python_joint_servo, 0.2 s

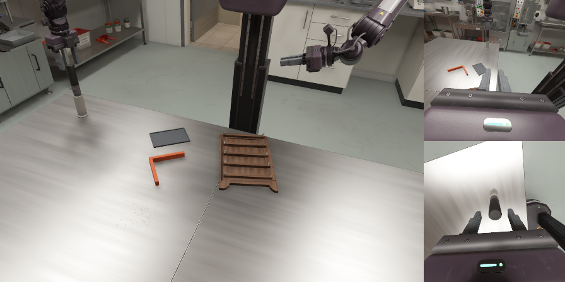R joints 98 68 -129 54 -66 21 0, 437 -629 999, -2 0 -100, -98 18 2, 60. L joints 58 97 -97 124 -19 49 -144, 310 182 1103, 4 -96 -29, -100 -5 0, 16. Torso joints 876. Base. Camera 1321 255 1490, -76 -24 -60, -33 94 4
right.servo_j([1.716, 1.181, -2.253, 0.940, -1.148, 0.360, -0.008])
right.gripper.move(0.060)
left.servo_j([1.020, 1.691, -1.688, 2.159, -0.329, 0.855, -2.513])
left.gripper.move(0.016)
torso.move(0.876)
base.move(0.000, 0.000, 0.000)

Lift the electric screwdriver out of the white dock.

right.servo_j([1.602, 1.161, -2.230, 0.915, -1.043, 0.379, 0.031])
left.servo_j([1.020, 1.691, -1.688, 2.159, -0.328, 0.855, -2.513])
